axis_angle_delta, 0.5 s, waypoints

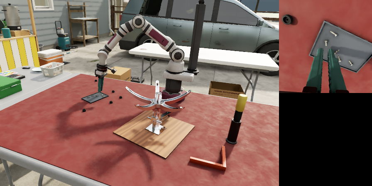R 173 -447 43, 1 -14 -99, 100 1 0, 9. Camera 1217 218 557, -86 -32 -40, -36 93 3

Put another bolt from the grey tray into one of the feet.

position: 0.0 -0.1 -0.9; rotation: -0.99 0.17 0.00 0.7; gripper: 1.0
